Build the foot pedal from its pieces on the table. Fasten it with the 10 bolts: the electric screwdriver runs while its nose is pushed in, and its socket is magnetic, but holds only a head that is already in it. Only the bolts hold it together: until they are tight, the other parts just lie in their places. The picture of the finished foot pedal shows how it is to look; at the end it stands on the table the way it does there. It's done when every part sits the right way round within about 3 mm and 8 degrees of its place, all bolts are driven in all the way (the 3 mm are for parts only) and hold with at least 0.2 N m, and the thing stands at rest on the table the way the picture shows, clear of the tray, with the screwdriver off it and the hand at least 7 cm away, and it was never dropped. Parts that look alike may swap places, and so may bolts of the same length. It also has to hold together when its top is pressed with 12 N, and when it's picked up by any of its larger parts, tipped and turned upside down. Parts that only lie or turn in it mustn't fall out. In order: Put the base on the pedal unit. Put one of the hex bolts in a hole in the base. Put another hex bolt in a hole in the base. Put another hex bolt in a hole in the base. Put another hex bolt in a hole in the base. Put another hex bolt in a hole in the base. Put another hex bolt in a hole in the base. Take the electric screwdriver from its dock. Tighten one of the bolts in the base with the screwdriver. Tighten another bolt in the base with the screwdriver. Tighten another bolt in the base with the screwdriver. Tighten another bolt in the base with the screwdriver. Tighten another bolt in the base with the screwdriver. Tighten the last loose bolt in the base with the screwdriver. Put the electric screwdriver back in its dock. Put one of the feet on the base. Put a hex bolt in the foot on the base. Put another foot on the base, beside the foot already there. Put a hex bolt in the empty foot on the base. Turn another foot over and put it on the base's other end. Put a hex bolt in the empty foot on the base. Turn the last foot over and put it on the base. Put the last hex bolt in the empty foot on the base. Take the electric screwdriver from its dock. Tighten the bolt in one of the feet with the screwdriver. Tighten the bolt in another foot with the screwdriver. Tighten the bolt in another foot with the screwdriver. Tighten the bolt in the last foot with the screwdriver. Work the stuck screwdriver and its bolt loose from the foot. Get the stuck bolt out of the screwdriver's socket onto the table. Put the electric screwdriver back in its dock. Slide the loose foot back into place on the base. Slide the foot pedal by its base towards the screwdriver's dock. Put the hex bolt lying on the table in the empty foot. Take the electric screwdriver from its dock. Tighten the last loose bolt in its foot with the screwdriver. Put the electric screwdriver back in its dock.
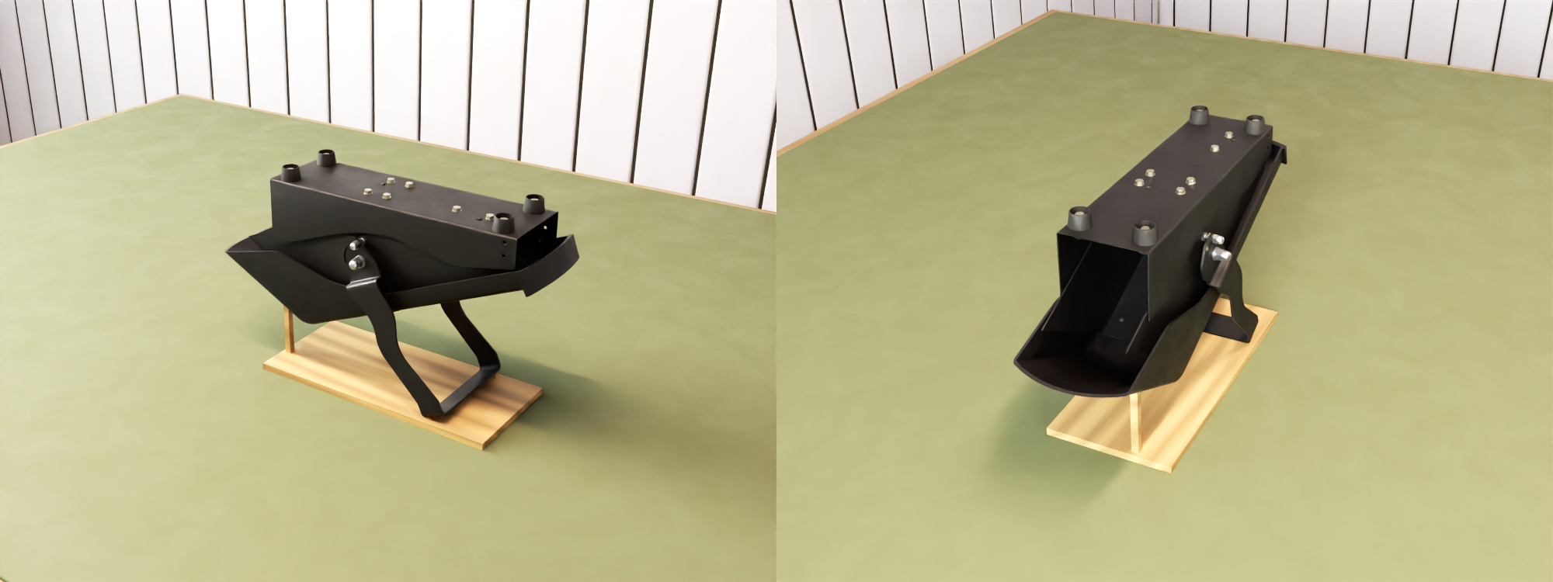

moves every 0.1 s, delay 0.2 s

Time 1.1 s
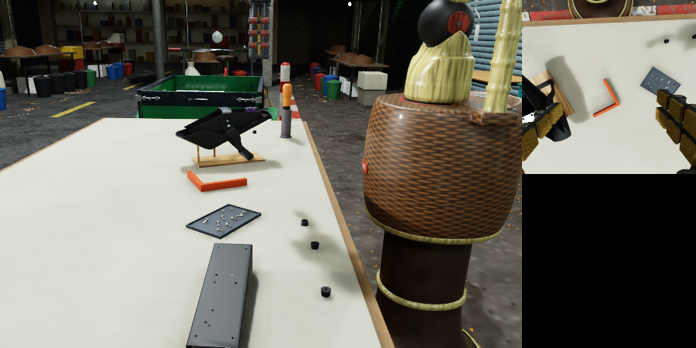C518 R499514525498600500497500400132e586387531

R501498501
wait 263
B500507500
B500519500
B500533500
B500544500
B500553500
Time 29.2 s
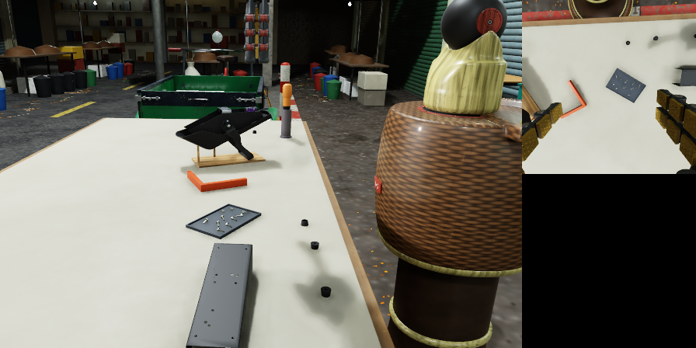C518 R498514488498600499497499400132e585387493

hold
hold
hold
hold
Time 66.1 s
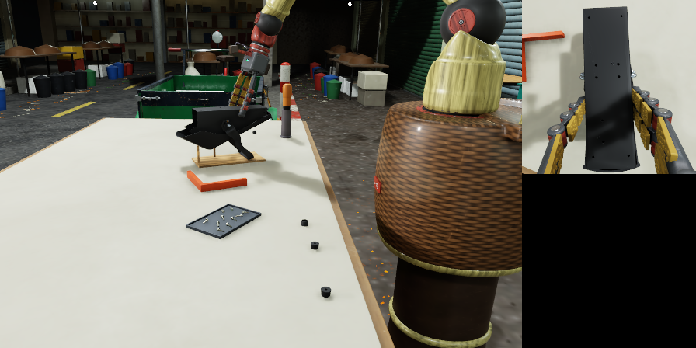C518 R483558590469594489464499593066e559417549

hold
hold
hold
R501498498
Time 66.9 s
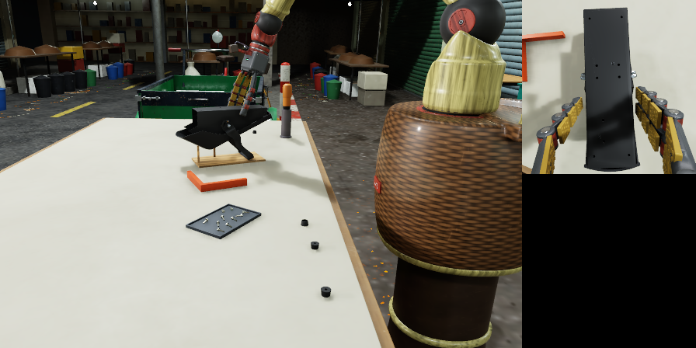C518 R483556590469595489464499593082e559417549

R500484494500495499500
R499485489501491499460
R498488479501485498460
R497492468502479497460
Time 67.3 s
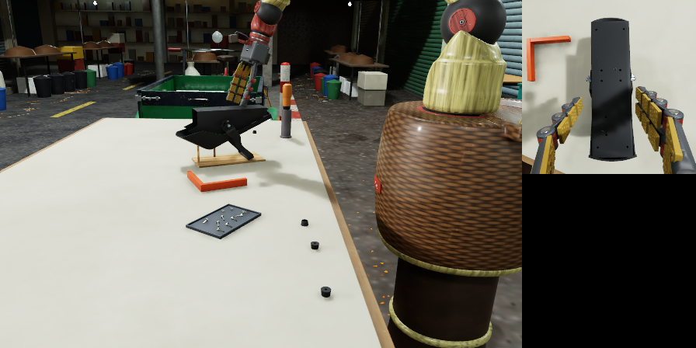C518 R483549588470595488460499592082e561413546

R495498459502473496500
R493501454503471496500
R492502451503470496460
R492502449504470497460
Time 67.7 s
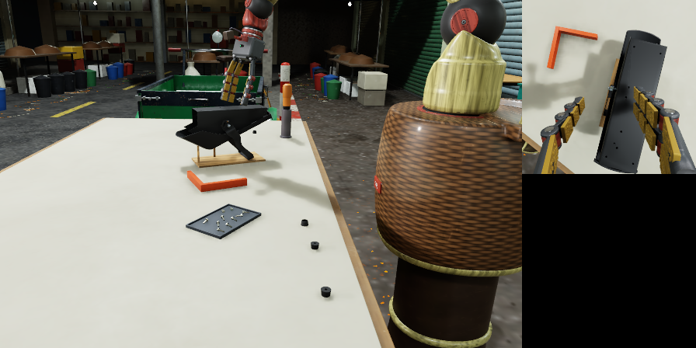C518 R482547576479596483434498575071e559411542

R493505448504470498460
R494508446504470498461
R492511444504470498500
R490512442504470498500
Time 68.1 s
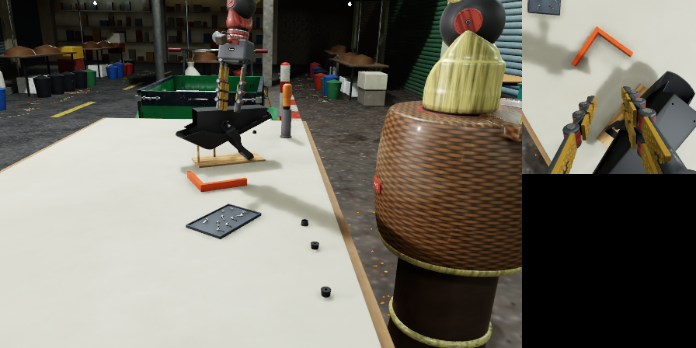C518 R479550556490598483409498542035e553411533

R490513440505469499500
R492511438505469500500
R494513438505470501500
R494515438504470502500
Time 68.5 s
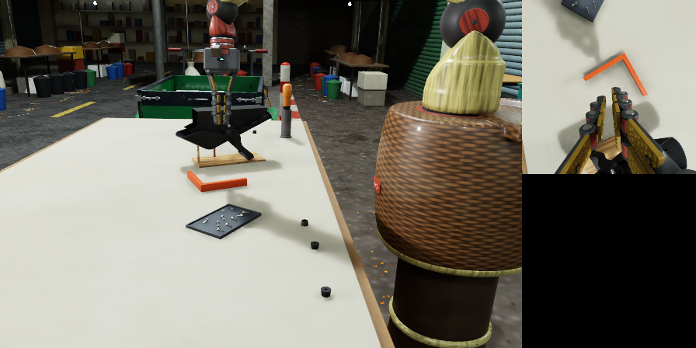C518 R475555534499599487400499500009e546413522

R495519438504470502500
R496519436504470502500
R499521435504470502500
R500521435503470503500
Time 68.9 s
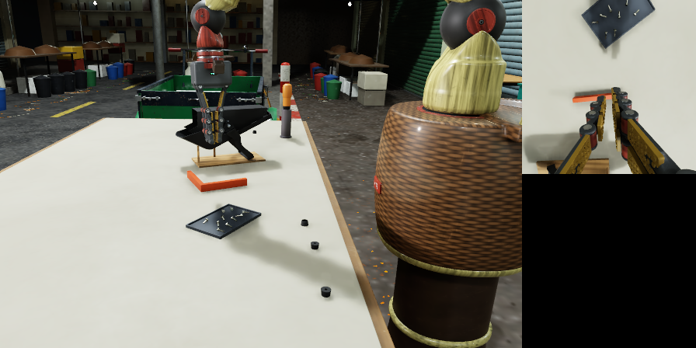C518 R472562510502600494409499459009e540415507

R501521440502472504500
R501519447502476504500
R503517461501482503500
R502512475500488502500
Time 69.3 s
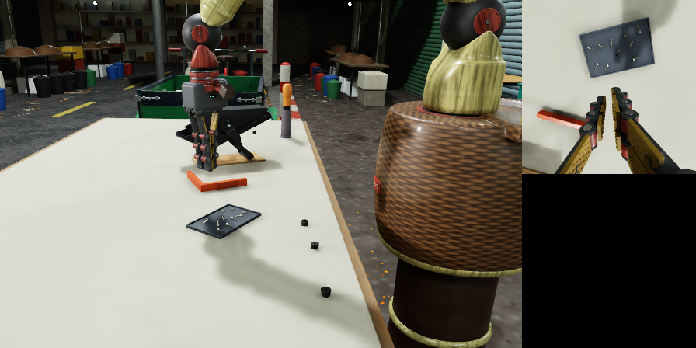C518 R471571486499600500432500427009e536419492

R501506489
R501501497499498501500
hold
hold
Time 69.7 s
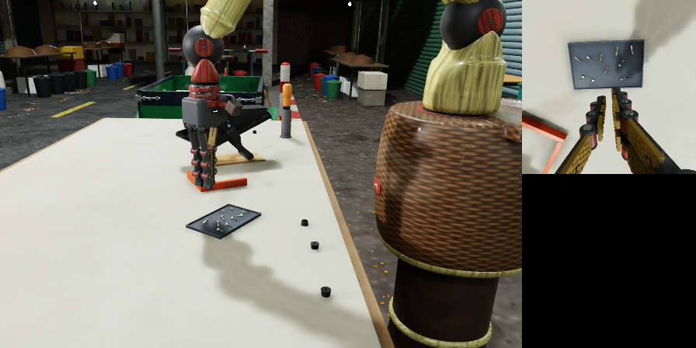C518 R471576476497600501443499418009e534423484

hold
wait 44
R501497501
R501493501500501500500
R502490501500503500500
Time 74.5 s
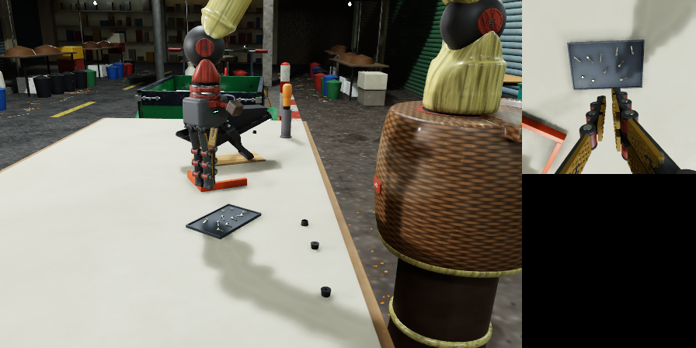C518 R471576476497600501444499417009e534423484

R503490501500508500500
R506497502500514500503
R510507502500523500500
R513517502500528500500
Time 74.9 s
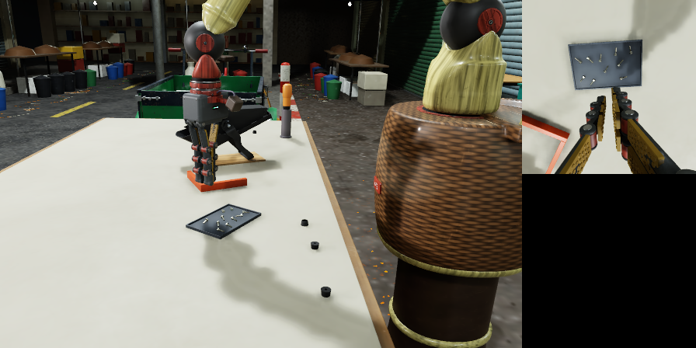C518 R472574476497600501440499420009e536421484

R513522502500529500500
R511522502500525500500
R508517501500518500500
R505511501500511500500
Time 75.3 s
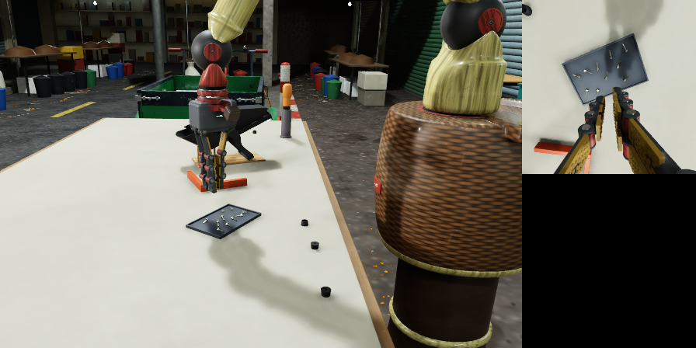C518 R476580476497600502416499445012e535423484

R503505501
hold
hold
hold
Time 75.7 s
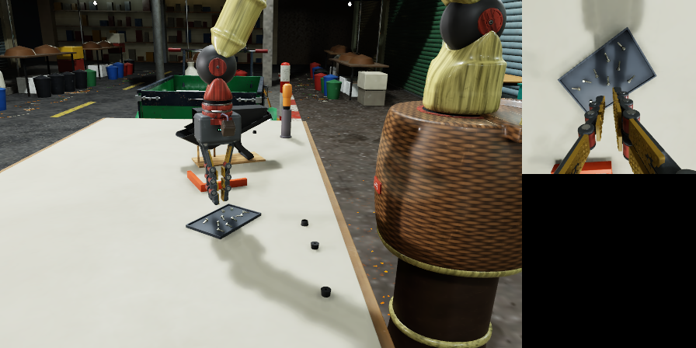C518 R478586476498600503408499462012e533426484

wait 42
R502500500
R503506497
R504512494
R504513493
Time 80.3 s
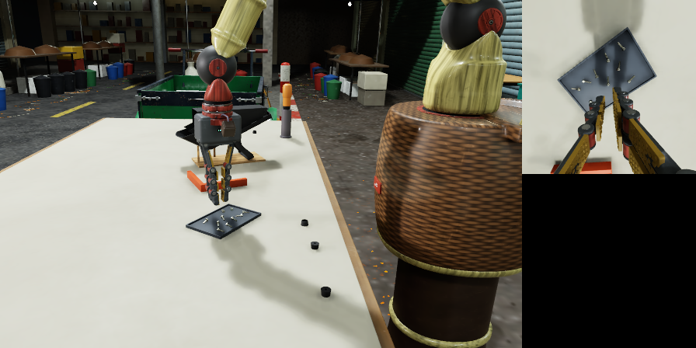C518 R478586476498600503408499461012e533426483

R504509494
R503506497
R502505500
R501505501
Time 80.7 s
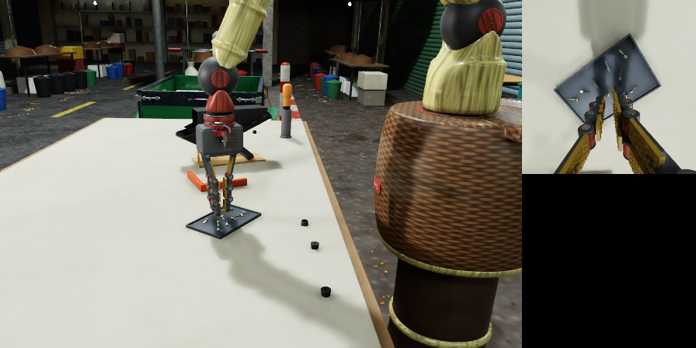C518 R480591473498600503408500461012e531430481

R501505501
R501504501
R501503501
hold
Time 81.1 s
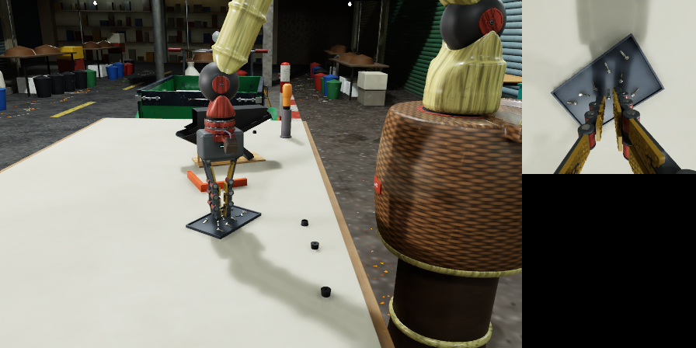C518 R480594473498600503408499461012e530432481

R502500501
hold
hold
hold
hold
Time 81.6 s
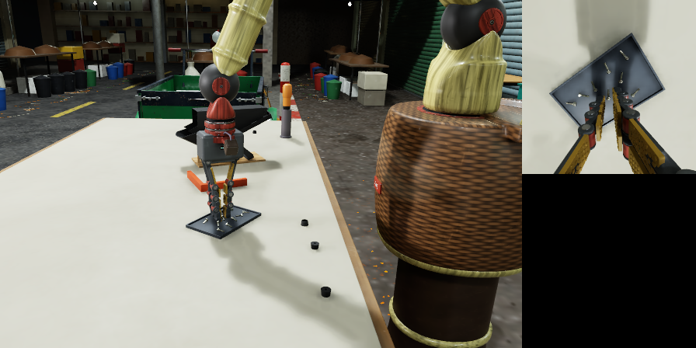C518 R480594473498600502408499461012e529432481

hold
hold
hold
R502500501500500500494
R502500501500500500494
R502500501500500500494
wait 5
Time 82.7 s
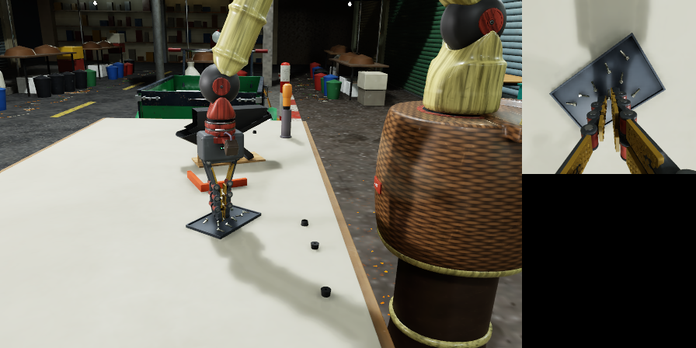C518 R480594473498600502408499461007e529432481

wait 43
R501498501
R501495501
R501491501
R501487501
R501486502
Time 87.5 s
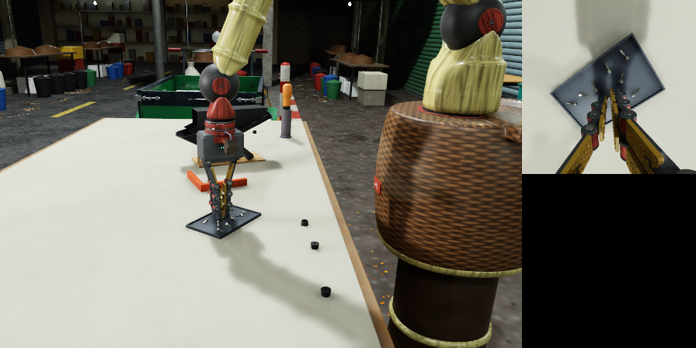C518 R480594473498600502408499461006e529432481

R501487502
R501492501
hold
R501498500
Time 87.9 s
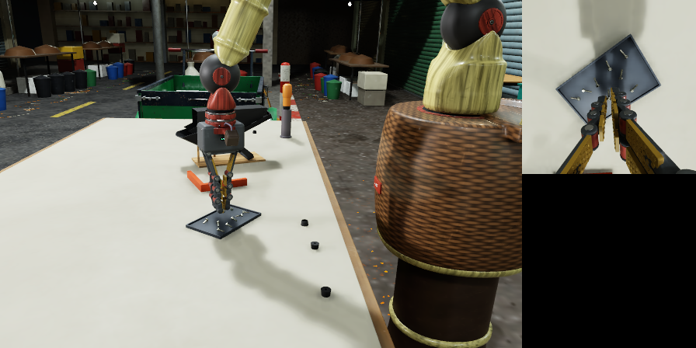C518 R480589473498600502408499461006e531429482

R501498501
hold
hold
hold
hold
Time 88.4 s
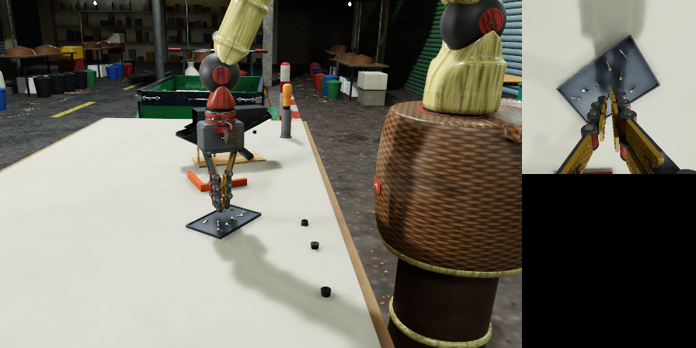C518 R480589473498600502408499461006e532428482

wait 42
R501497502500499500500
R502495505500496500500
R502491510500490500500
R504488520500482500500
R504487528499474500500
R505488536499467500500
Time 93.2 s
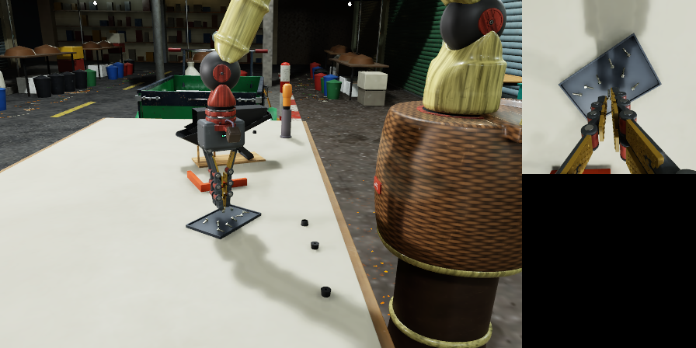C518 R480588475498600502410499456006e532427483

R505489539500463500500
R506492540501461500500
R505494539501460500500
R505496540500460500500
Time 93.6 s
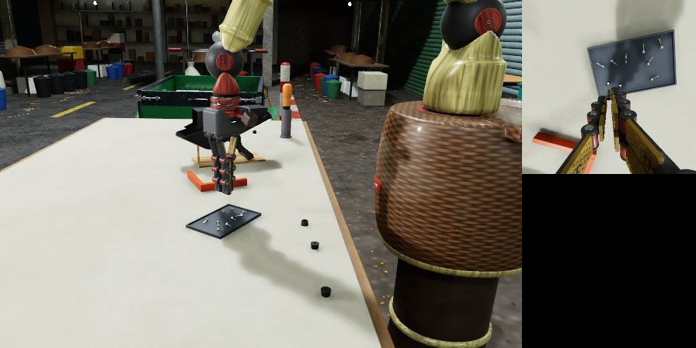C518 R481583489497600500436498423006e535423491

R505498541500460500500
R506498542500461500500
R505498541501461500500
R506499539501462500500
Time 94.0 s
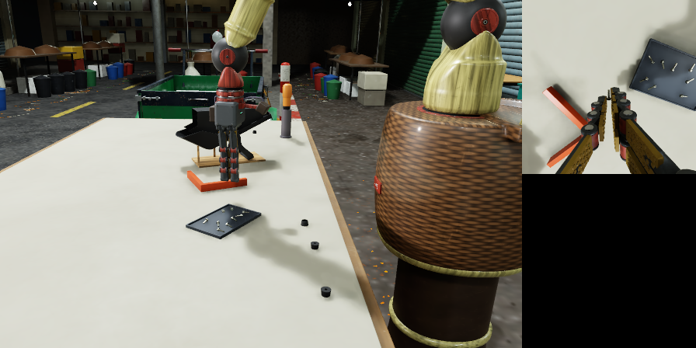C518 R482582505497600498486498401006e537422501

R506501536501465500500
R505503530501471500500
R503505522501479500500
R502506513501487500500
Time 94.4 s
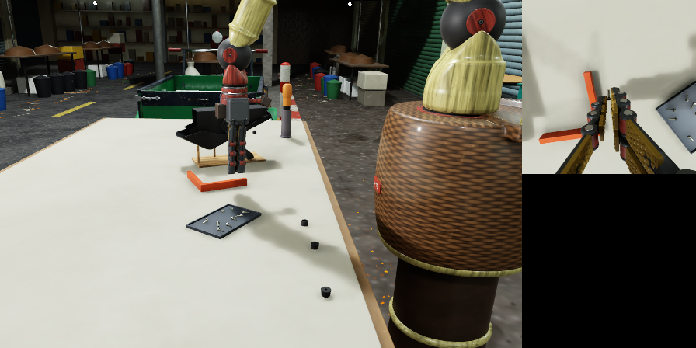C518 R483582521498600497537498407006e538422510

R502506506501494500500
hold
R502500500
hold
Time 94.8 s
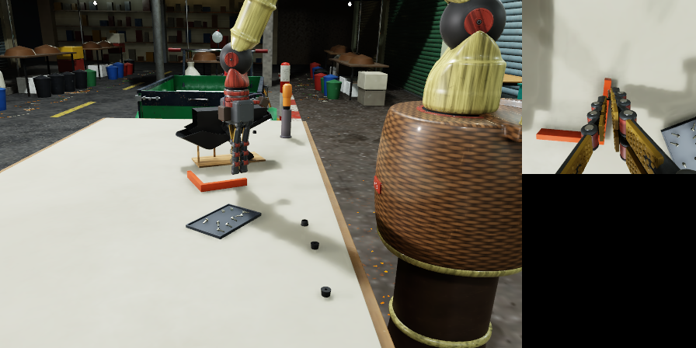C518 R484585527499600497555498417006e537424513

hold
hold
hold
hold
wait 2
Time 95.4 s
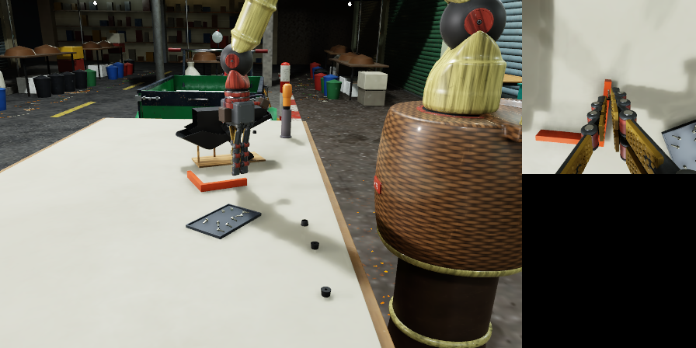C518 R484586527499600498555499417006e536425513

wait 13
R501500500499499500500
R501504500
R501507501500498501500
R501509501500498501500
R502507501
R502505501500499500500
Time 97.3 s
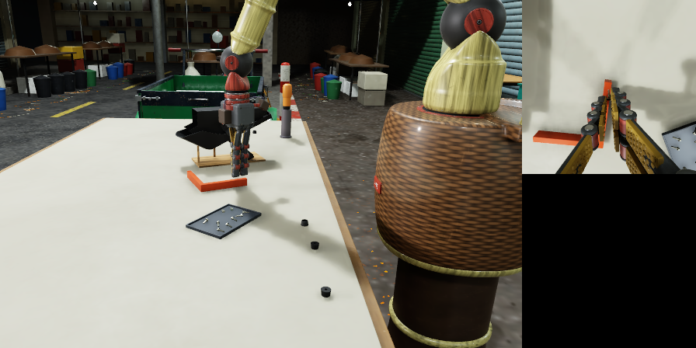C518 R484587527499600497557498418006e536426514

R501502500
hold
hold
R501499500
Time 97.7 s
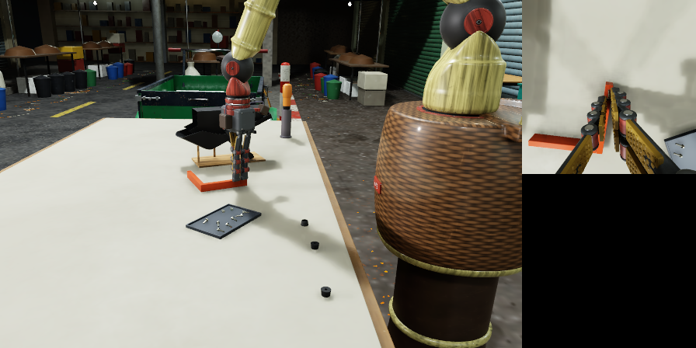C518 R484590528499600497558498419006e534428514

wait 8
R501499500500500500505
hold
hold
hold
hold
hold
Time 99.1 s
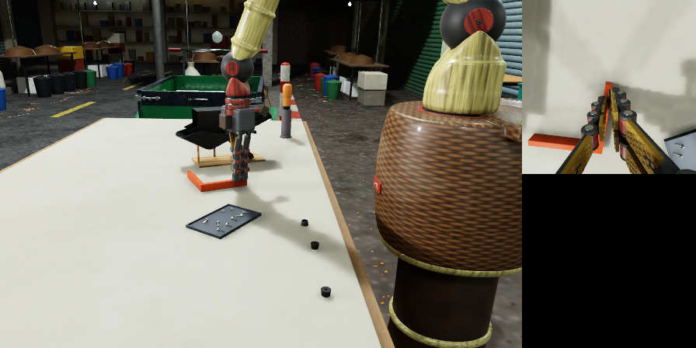C518 R484590528499600497558498419007e534428514

hold
hold
hold
hold
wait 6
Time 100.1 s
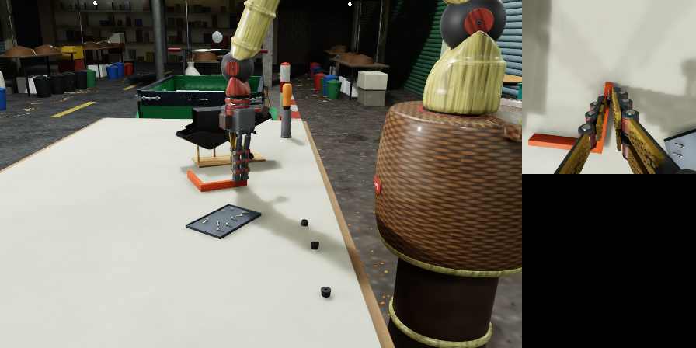C518 R484590527499600497558498419011e534428514

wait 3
R501498500
R501496500501500499500
R501493500502500497504
R501491500505501492500
R502492500509501487500
R501494500513501482500
